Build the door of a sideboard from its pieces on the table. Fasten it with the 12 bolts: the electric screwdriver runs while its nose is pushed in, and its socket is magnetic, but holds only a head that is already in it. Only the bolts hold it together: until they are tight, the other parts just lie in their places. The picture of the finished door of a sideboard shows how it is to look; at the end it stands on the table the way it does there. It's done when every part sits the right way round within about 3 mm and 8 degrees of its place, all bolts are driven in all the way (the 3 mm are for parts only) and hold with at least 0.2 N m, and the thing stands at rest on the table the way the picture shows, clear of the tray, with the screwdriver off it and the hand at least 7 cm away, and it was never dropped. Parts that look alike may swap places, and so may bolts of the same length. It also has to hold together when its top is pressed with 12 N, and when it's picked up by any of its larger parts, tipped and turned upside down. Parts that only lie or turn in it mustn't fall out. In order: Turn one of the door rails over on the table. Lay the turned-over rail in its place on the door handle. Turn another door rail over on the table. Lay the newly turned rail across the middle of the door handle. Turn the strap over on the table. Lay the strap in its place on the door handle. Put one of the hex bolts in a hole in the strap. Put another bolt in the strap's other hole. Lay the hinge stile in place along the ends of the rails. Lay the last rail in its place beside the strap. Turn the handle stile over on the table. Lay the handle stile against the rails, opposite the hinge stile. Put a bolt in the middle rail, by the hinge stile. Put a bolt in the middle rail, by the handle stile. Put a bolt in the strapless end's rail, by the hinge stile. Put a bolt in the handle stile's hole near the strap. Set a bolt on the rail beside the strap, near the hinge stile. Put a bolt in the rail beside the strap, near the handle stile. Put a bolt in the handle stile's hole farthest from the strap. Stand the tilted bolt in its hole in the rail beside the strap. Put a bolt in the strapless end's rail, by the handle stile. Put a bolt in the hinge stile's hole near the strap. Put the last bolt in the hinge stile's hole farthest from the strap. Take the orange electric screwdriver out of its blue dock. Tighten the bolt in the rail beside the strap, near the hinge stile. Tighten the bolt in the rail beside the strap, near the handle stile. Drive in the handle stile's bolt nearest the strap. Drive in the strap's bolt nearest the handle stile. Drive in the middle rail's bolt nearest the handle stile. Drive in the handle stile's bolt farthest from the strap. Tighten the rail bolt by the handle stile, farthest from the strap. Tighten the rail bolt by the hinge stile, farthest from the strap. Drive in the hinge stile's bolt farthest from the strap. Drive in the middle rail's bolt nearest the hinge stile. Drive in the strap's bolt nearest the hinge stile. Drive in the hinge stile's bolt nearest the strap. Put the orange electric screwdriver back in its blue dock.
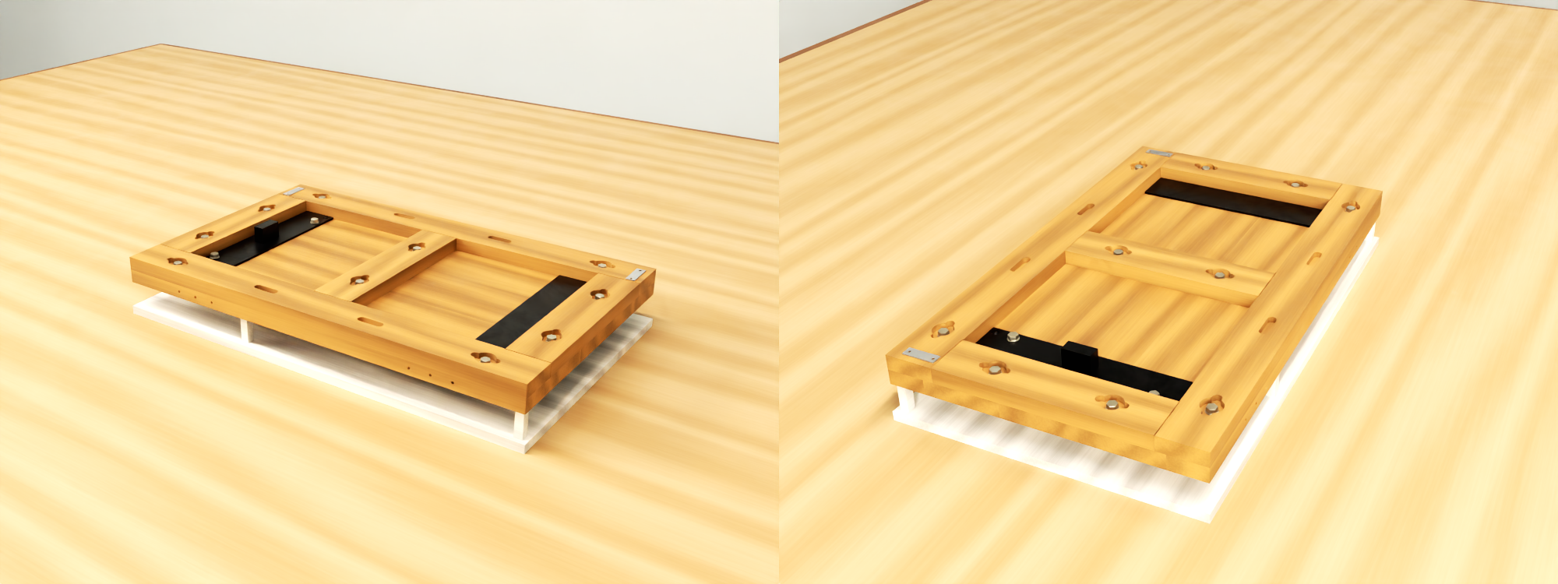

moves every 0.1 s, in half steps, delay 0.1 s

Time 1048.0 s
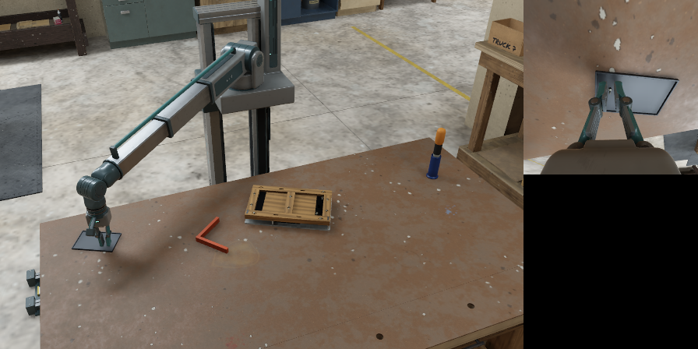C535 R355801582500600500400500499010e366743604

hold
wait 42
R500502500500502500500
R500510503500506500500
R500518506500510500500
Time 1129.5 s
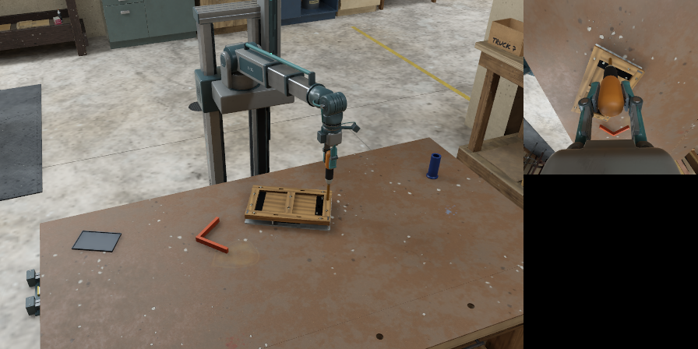C535 R552755633501600499534499406034e540702655

R500510500
hold
hold
hold
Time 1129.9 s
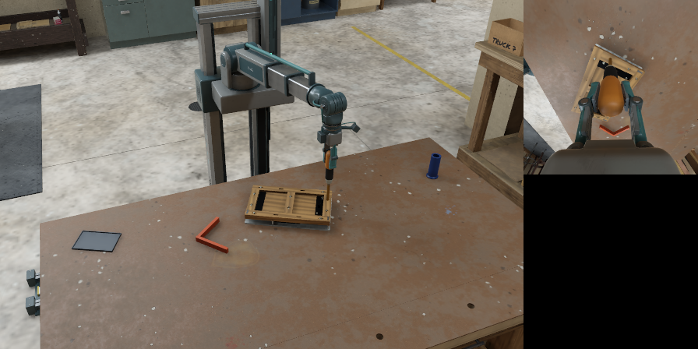C535 R552755633500600499534499406034e541702655

hold
hold
hold
hold
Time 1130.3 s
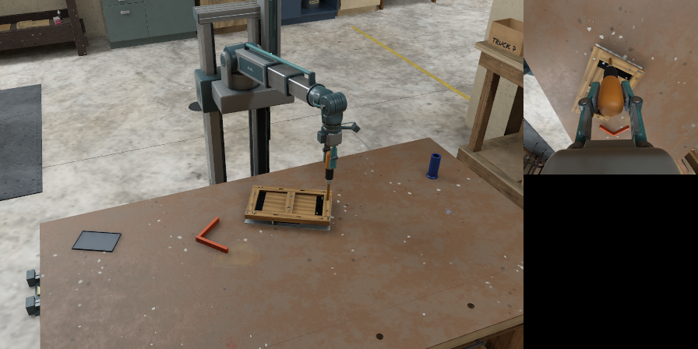C535 R552756633500600499534499406034e541702655

R500510497
hold
R502510499
hold
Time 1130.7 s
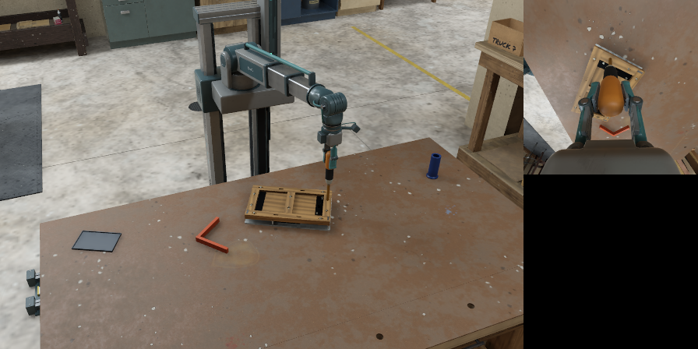C535 R552756633500600499534499406034e541702655

hold
R500512500
hold
hold
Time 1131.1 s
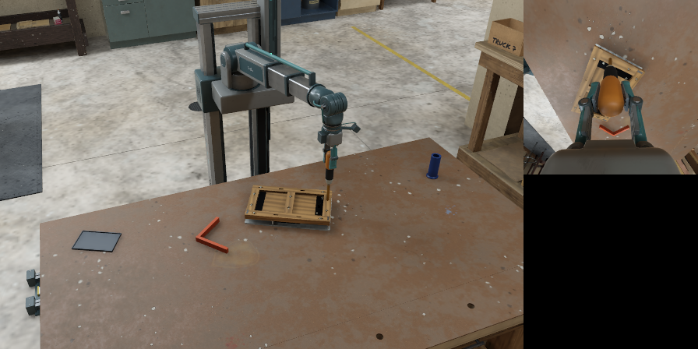C535 R552756633500600499535499406034e541702655

hold
hold
hold
hold
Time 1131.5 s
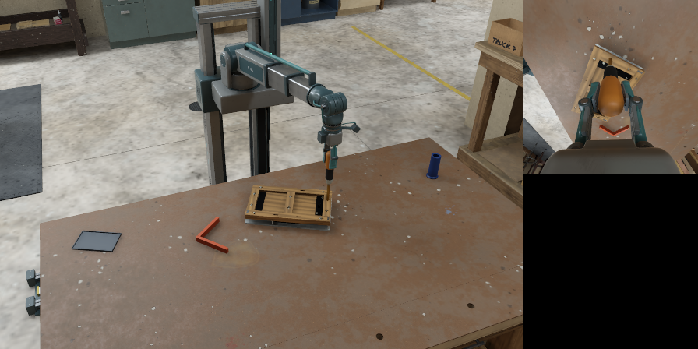C535 R552756633500600499534499406034e541702655

hold
hold
hold
hold
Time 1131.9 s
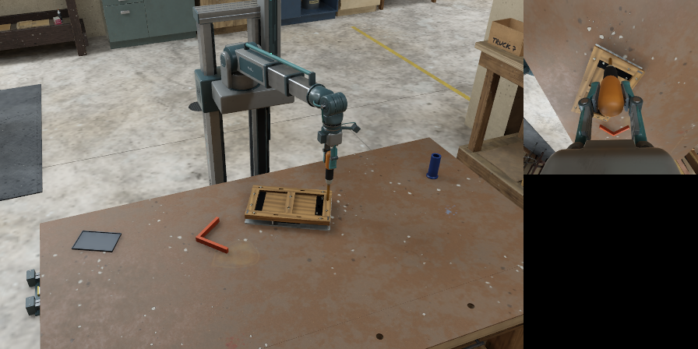C535 R552756633500600499534499406034e541702655

hold
hold
hold
hold
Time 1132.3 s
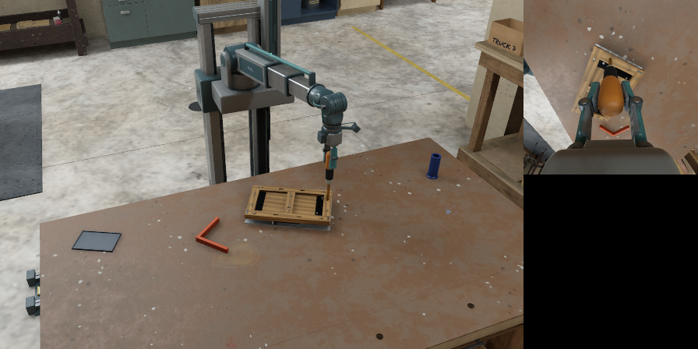C535 R552756633500600499534499406034e541702655

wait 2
R500502500
R499476498
R499456496
R498456488
R496468477
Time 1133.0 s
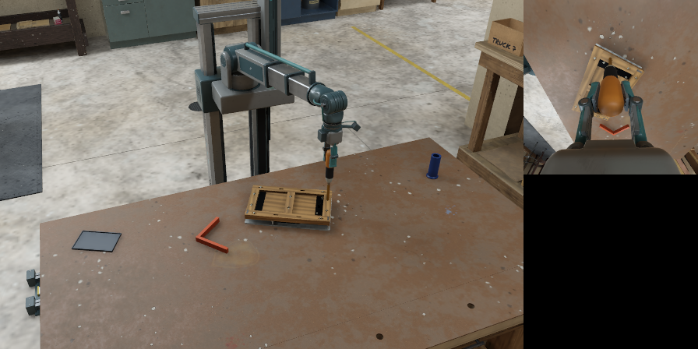C535 R552753633500600499534499406034e541700655

R495488463
R490498448
R488502437
R488502434498500501500
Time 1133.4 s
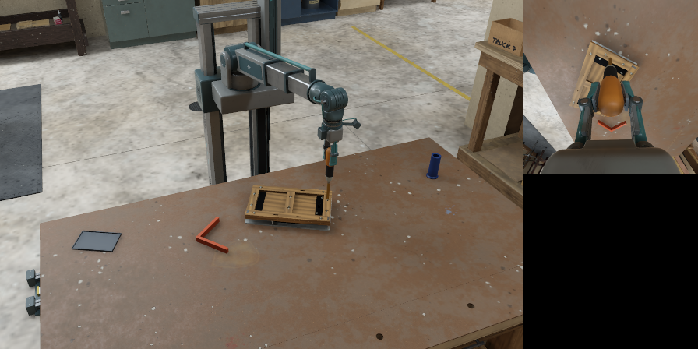C535 R551749626500600500534500406034e540696647

R491502440
R494502456
R496500474
hold
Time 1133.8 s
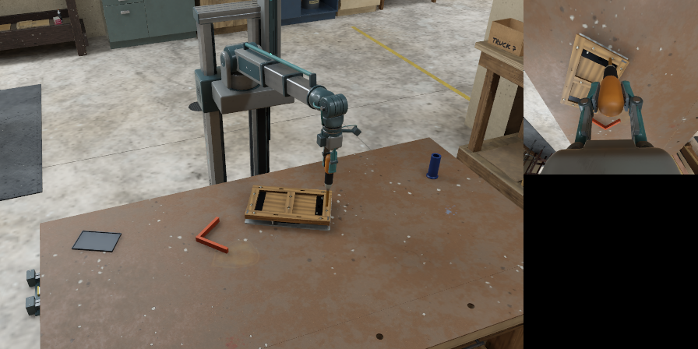C535 R550750617499600499534499406034e540697640

hold
hold
hold
hold
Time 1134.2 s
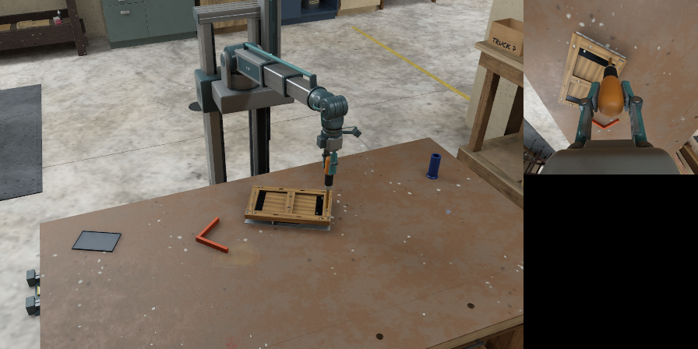C535 R550750616499600499534499406034e540697638

hold
hold
hold
hold
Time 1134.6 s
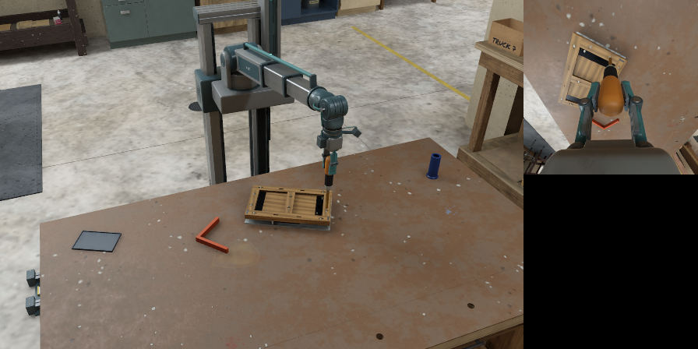C535 R550750616499600499534499406034e540697638

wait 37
R498500501
R498506501
R498510501500500497500
R500512500
R499510498
